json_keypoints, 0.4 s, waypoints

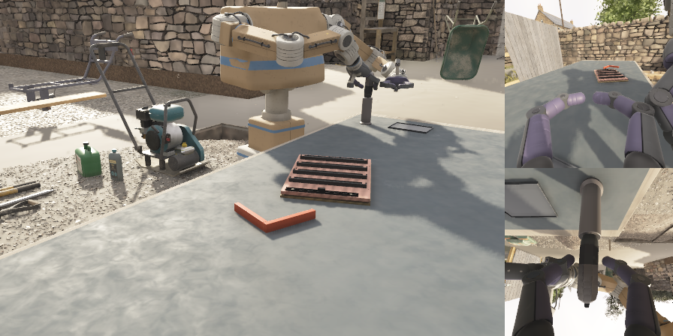R 311 211 912, -13 76 -64, -98 -18 -1, 42, tips 0 -30 146, 0 28 146. L 450 202 929, 58 -81 0, -81 -58 0, 9, tips 0 13 130, 0 -13 130. Base. Camera 1462 -1262 1196, -75 58 -33, 61 79 0
{"right": {"points": [326.8, 120.4, 988.4, 341.2, 216.7, 911.7, 280.0, 205.5, 911.3], "thumb": [0.0, -30.4, 145.7], "index": [0.0, 28.4, 145.5]}, "left": {"points": [379.4, 299.5, 929.1, 437.6, 193.5, 929.4, 461.5, 210.7, 929.4], "thumb": [0.0, 13.3, 129.6], "index": [0.0, -12.8, 130.4]}, "base": [0.0, 0.0, 0.000]}

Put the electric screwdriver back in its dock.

{"right": {"points": [327.8, 116.4, 991.9, 350.3, 214.1, 915.2, 272.9, 199.9, 914.7], "thumb": [0.0, -39.9, 146.1], "index": [0.0, 39.1, 147.1]}, "left": {"points": [380.2, 299.4, 929.5, 437.7, 193.1, 929.5, 461.5, 210.0, 929.6], "thumb": [0.0, 13.2, 129.6], "index": [0.0, -14.0, 130.4]}}
